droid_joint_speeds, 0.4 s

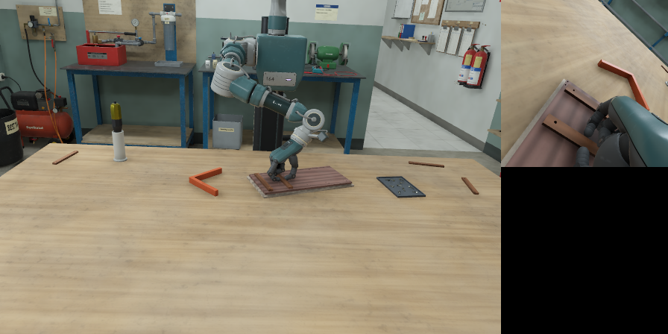R joints 81 6 -106 78 61 -101 147, 564 9 10, 6 0 -100, 33 -94 1, 6, tips 17 32 106, 18 62 107, 6 45 63, -11 43 56, -22 42 51. Torso joints 623. Base. Camera 1689 -125 527, -92 2 -38, 1 100 4

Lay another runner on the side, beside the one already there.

[0.00, 0.00, 0.00, 0.00, 0.00, 0.00, 0.00, 0.86, 0.000, -0.007, 0.002, -0.001, 0.005, 0.000, 0.000, -0.002, 0.024, 0.001, -0.005, 0.018, -0.001, -0.005, 0.017, 0.000, 0.000, 0.000, 0.000]
